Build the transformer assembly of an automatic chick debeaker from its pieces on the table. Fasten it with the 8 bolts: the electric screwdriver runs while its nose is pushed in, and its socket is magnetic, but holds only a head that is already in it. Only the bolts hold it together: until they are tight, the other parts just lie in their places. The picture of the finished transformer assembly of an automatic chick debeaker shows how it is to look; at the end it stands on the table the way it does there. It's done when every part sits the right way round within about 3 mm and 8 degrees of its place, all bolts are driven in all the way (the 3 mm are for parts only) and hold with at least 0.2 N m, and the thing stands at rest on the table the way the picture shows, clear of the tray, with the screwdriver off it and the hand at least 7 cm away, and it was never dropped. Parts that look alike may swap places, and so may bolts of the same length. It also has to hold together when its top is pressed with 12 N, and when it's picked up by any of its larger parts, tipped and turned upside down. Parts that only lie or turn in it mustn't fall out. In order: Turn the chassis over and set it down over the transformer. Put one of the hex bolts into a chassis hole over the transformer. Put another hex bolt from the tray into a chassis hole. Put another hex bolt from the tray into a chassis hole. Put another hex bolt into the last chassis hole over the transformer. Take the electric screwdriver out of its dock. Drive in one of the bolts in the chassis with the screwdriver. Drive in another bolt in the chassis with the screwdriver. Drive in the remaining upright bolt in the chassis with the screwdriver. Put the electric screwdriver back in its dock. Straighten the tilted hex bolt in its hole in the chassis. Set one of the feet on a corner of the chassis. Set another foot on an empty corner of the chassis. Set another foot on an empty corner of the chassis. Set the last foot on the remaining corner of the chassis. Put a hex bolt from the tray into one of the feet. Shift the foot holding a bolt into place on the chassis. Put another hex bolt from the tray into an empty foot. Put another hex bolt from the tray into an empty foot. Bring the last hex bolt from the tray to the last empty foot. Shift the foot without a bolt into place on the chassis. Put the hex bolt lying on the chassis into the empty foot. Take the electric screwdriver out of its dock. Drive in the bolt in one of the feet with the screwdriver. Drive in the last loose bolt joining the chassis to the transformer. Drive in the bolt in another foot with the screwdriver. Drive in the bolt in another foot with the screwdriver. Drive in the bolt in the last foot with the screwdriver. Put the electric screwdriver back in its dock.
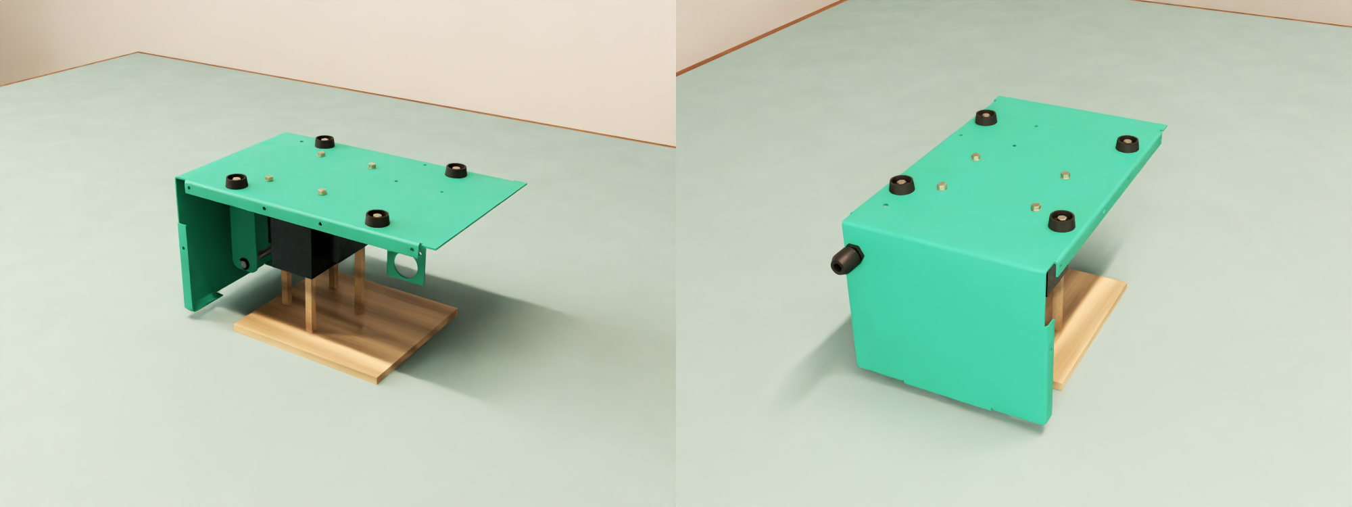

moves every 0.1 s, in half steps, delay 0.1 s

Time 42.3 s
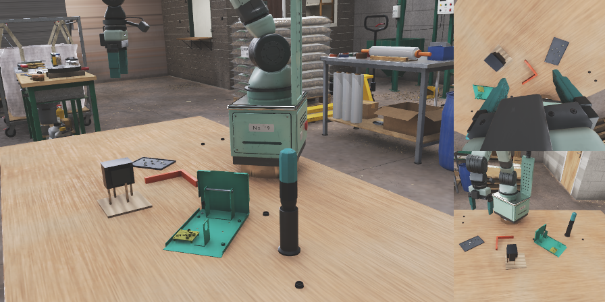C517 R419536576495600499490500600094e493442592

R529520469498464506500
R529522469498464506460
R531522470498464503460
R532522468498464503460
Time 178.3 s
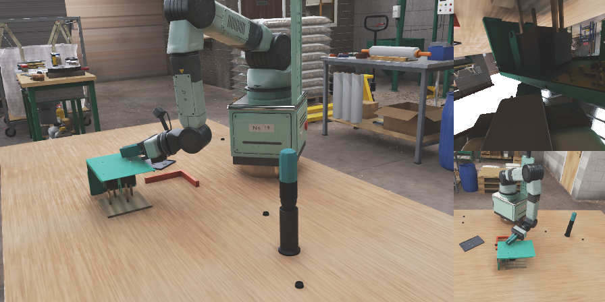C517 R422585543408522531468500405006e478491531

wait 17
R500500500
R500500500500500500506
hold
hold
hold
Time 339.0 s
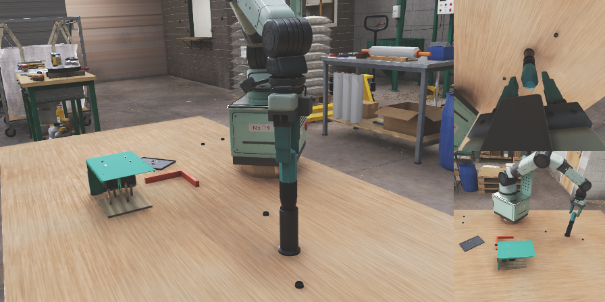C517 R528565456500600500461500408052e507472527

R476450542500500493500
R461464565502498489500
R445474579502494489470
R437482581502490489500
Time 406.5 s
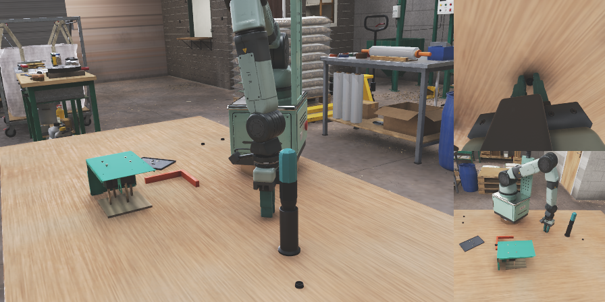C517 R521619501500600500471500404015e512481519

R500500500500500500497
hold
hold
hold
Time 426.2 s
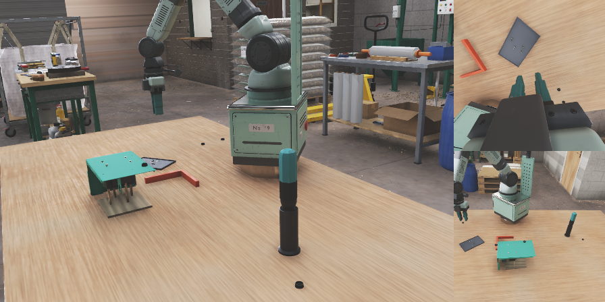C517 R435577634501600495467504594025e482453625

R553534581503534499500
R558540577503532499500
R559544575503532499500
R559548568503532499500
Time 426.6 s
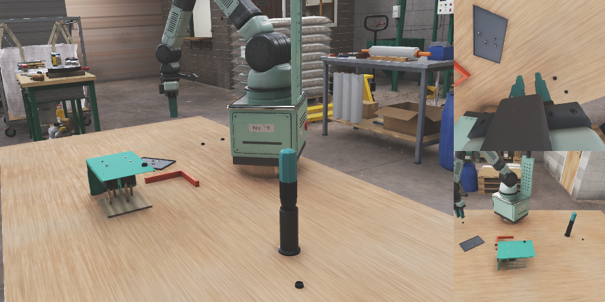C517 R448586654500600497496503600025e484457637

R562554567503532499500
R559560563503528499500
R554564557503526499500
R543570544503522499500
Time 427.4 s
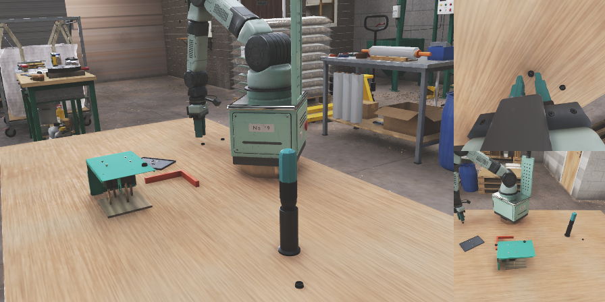C517 R467612674500600499529501596025e483475657

R500522500
R500510500
hold
R500500500
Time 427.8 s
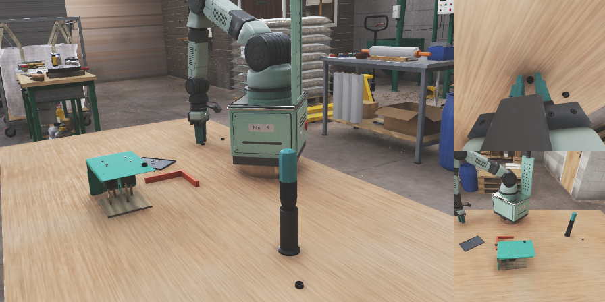C517 R467617674500600499529501596025e481480659

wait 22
R500502500
R500504500
R500506500
R500506500
R500506500
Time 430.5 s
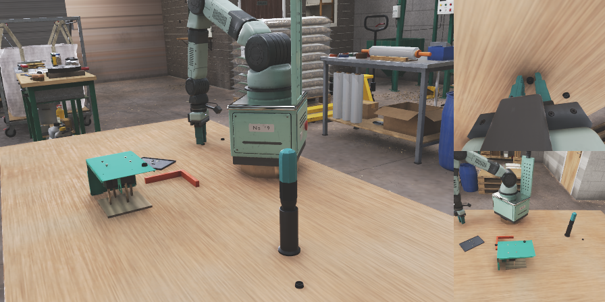C517 R467618674500600499529501596025e481480660

R500504500500500500497
R500502500
hold
R500500500500500500497
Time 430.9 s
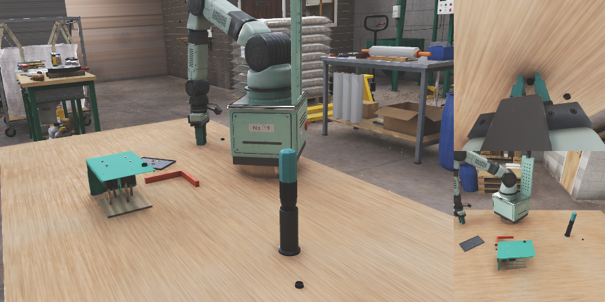C517 R467619674500600499529501596022e480481660

hold
R500500500500500500497
hold
R500500500500500500497
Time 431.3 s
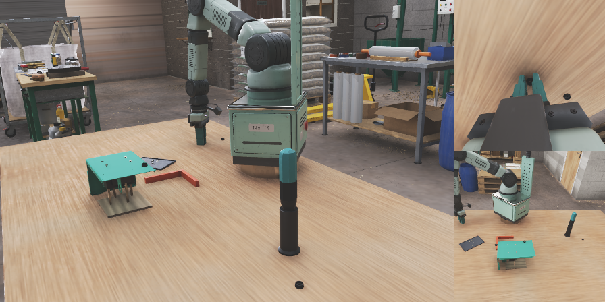C517 R467619674500600499529501596016e480481660

hold
hold
hold
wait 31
R500492500
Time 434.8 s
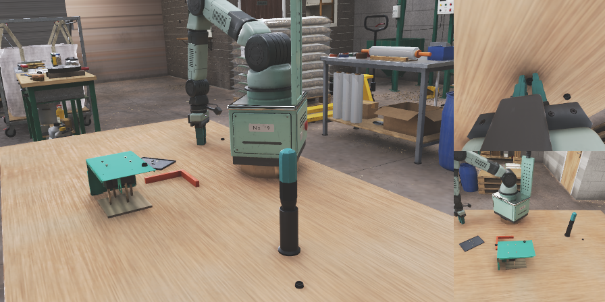C517 R467619674500600499529501596015e480481660

R498480499
R493466496500498500500
R485454486500496500500
R465454469500488500500
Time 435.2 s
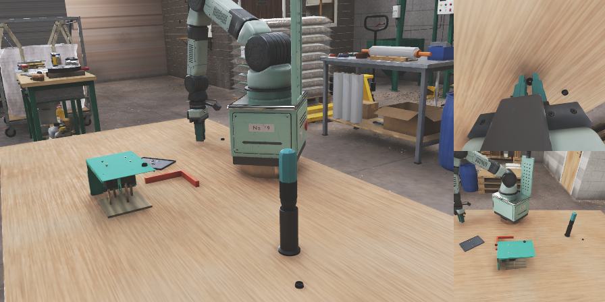C517 R466613674500600499528501596015e481478658

R445464449500480500500
R430474435500474500500
R429482432500474500500
R429486429500474500500
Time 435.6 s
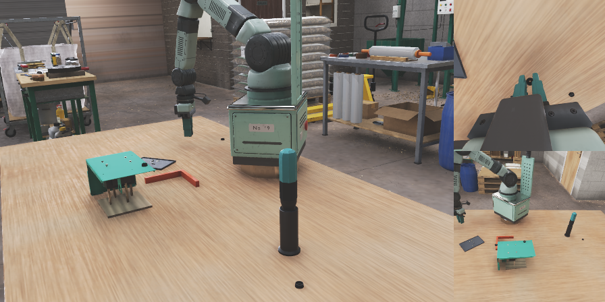C517 R454606662500600500513500599015e477471647

R432486424500472500500
R437484420500472500500
R442484419500474500500
R446484416500476500500
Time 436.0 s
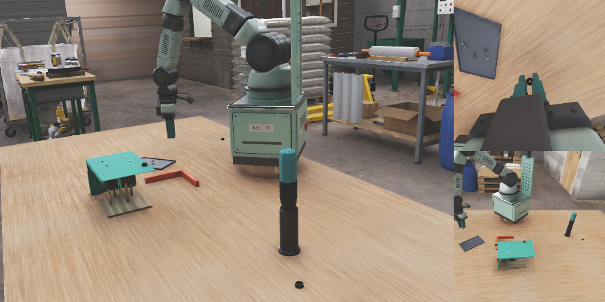C517 R439603645500600500492500600015e469469634

R452482415500476500500
R455480410500474500500
R460480409500474500500
R464480407500474500500
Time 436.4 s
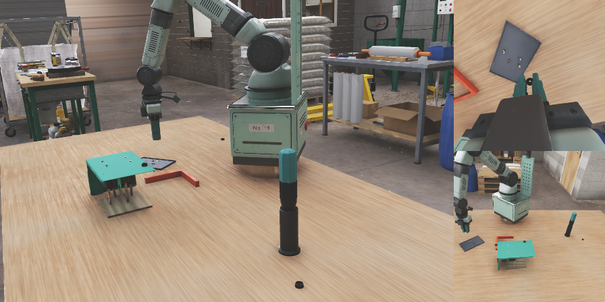C517 R428598624501600500471500596015e464466617

R470478405500476500500
R475478404499476502500
R479476402497476501500
R484476405498476499500
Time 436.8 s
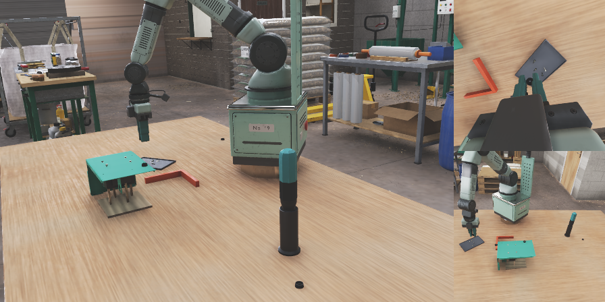C517 R423594605500600500455500589015e463465607

R489476405500476500500
R495476402500476500500
R500474403500476500500
R504472403500476500500
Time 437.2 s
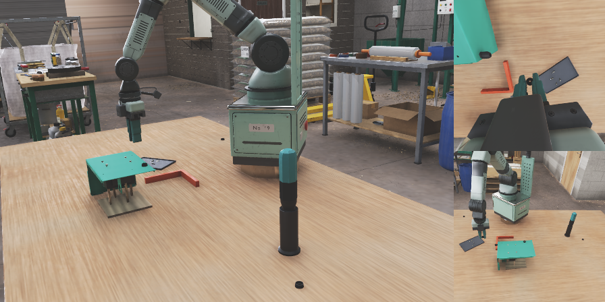C517 R421588584500600500440500580015e465462596

R508474405500476500500
R512474401500476500500
R515476405500478500500
R515484405500478500500
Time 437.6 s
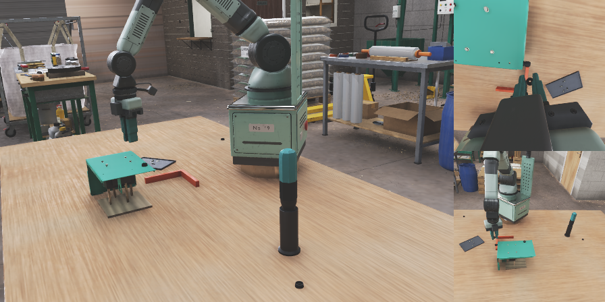C517 R423582563500600500426500567015e468460585

R513498416500480500500
R510514443500486500500
R505528473
R502530494
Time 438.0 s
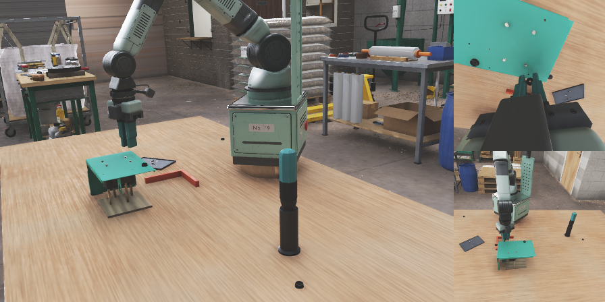C517 R426583548500600501418500558015e469461576

R501524498
R500516500
hold
hold
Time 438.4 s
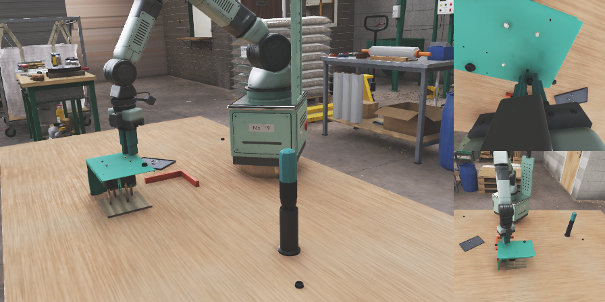C517 R426588547500600501418500558015e467464574

hold
Re492502521
hold
hold
hold
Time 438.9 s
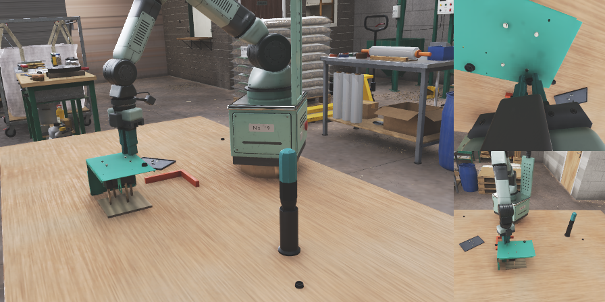C517 R425588547500600501418500558015e465465577

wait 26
R500502500
R500504500
R500506500
hold
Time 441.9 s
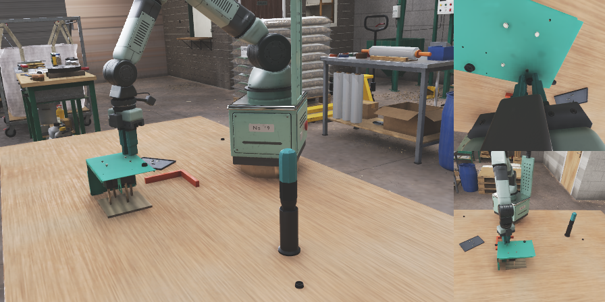C517 R426588547500600501418500558015e465465577

R500502500
hold
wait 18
R500502500500500500509
hold
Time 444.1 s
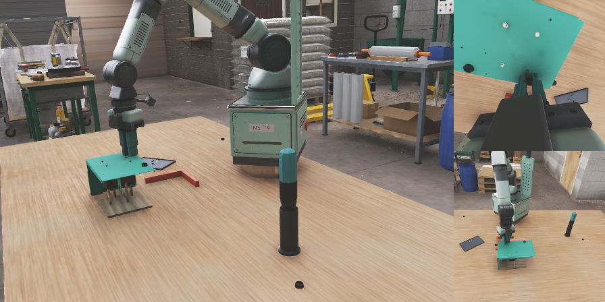C517 R426589547500600501418500558015e465465577

hold
R500500500
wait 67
R500498500
R500490500
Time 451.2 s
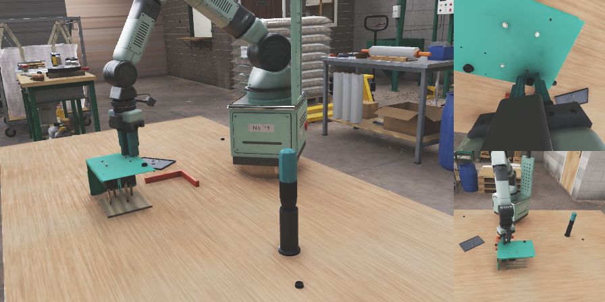C517 R426589547500600501418500558024e465465577

R499480502
R498470515500504500500
R495464535500510500504
R489478562500520500500
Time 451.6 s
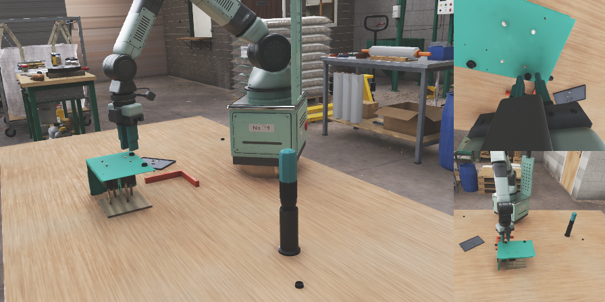C517 R425584549500600501420500560024e467463579

R484498585500528500500
R485512599500532500497
R485518599500530500500
R485522602500530500500
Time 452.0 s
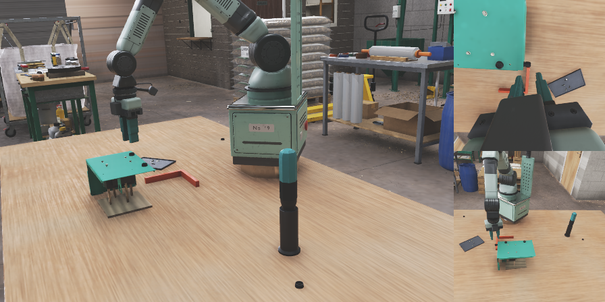C517 R422584568500600500434500575025e468460587

R490522598500532500500
R496522599500532500500
R501522600500532500500
R505522600500532500500
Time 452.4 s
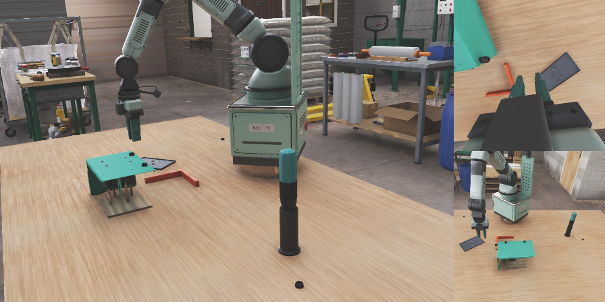C517 R421589590500600500454500589025e465462598

R509520598500532500500
R514520601500532500500
R519520597500532500500
R525518596500532500500
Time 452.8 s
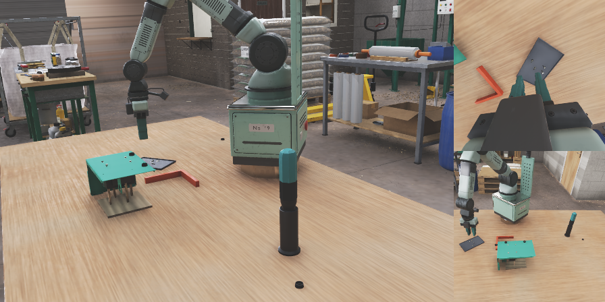C517 R423593612500600500477500597025e464464610

R530518595500532500500
R536518593500532500500
R540516591500532500500
R543516589503532499500
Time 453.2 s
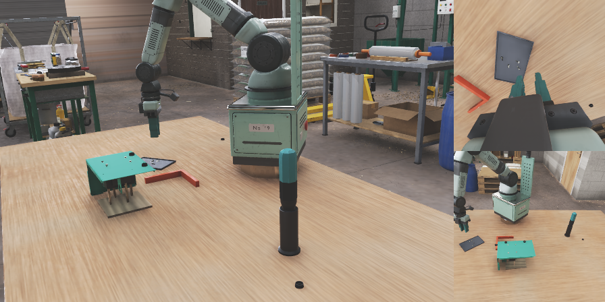C517 R430597633500600499502501600025e466466622

R547516586503534499500
R554514586500534500500
R558514584500532500500
R564514583500534500500
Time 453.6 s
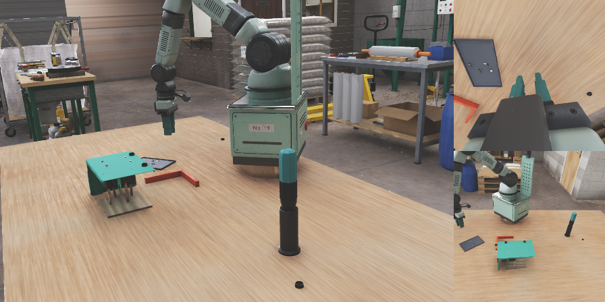C517 R441600652500600500527500596025e470467634

R566514575500534500500
R570512573500534500500
R572510569500534500500
R579510566500536500500
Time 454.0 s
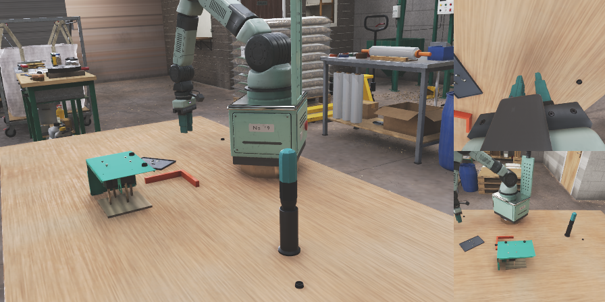C517 R456603668500600500551500586025e477469646

R580510560500536500500
R584512555500534500500
R586514554500534500500
R580520550500532500500
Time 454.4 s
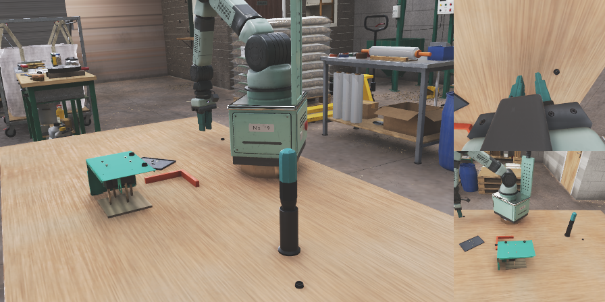C517 R476606683500600499574501567025e491471660

R571528545501528498500
R550536529501520498500
R525538513500510500500
R510534506
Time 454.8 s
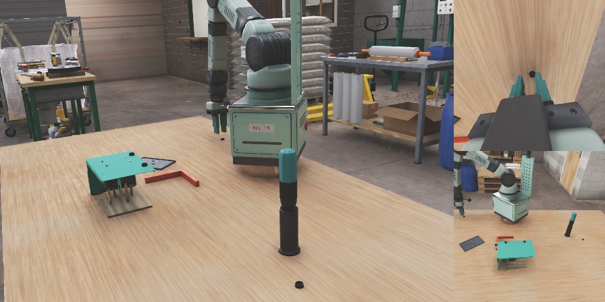C517 R487613689500600499584500555025e497477668

R502526504
R500516500
hold
hold
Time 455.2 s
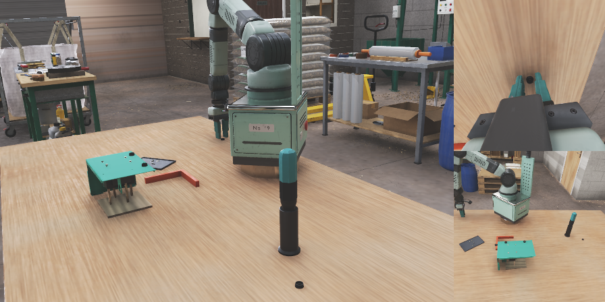C517 R488617690500600499584500555025e497480670

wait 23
R500502500
R500504500
R500506500
R500506500
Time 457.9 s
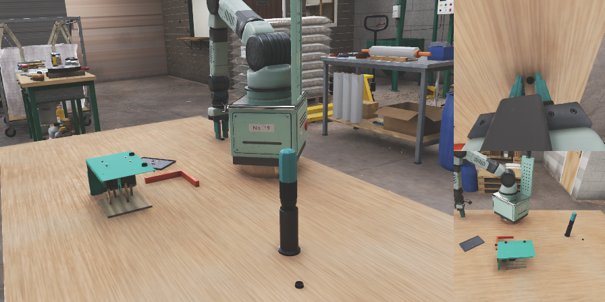C517 R488618690500600499584500555025e496481670

R500506500
R500504500500500500497
hold
hold
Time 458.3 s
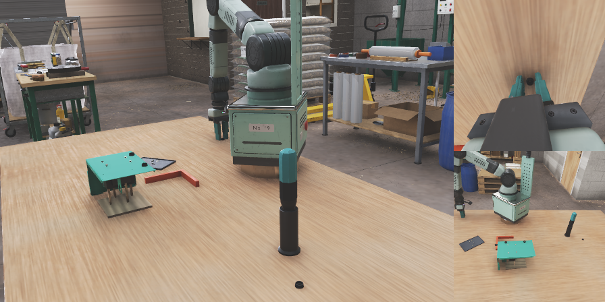C517 R488619690500600499584500555023e496482670

R500500500500500500497
hold
R500500500500500500497
hold
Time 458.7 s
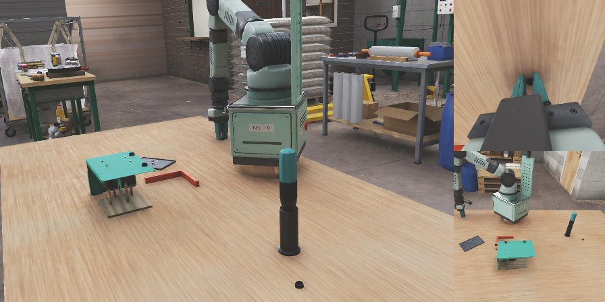C517 R488619690500600499584500555016e496482670

R500500500500500500497
hold
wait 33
R500490500
R498478499
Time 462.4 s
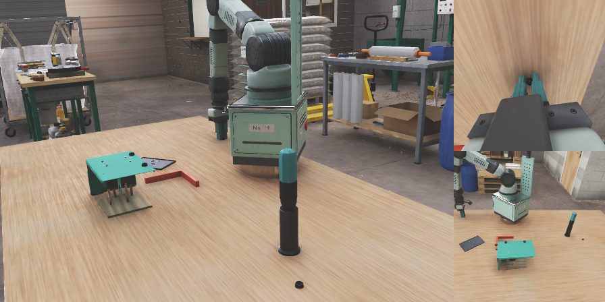C517 R488619690500600499584500555015e496482670

R488464497500498500500
R475452491500494500500
R448456477500490500500
R421468467500484500500
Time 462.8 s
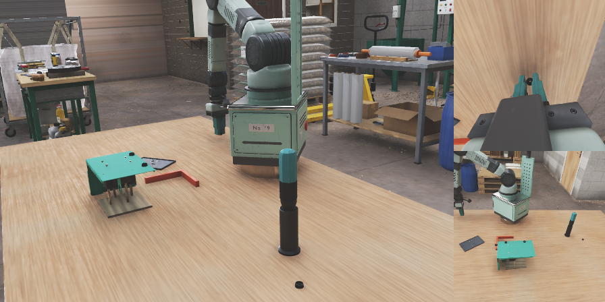C517 R485611689500600499582500557015e496475666

R409478461500480500500
R405484459500480500500
R406488455500480500500
R409490452500480500500
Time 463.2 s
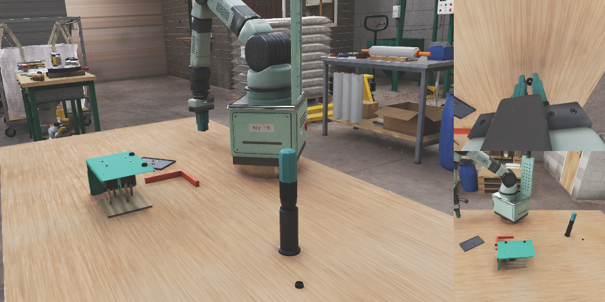C517 R464606680500600500573500568015e481472653

R408490447500480500500
R415488444500480500500
R419488437500480500500
R419486433499480502500
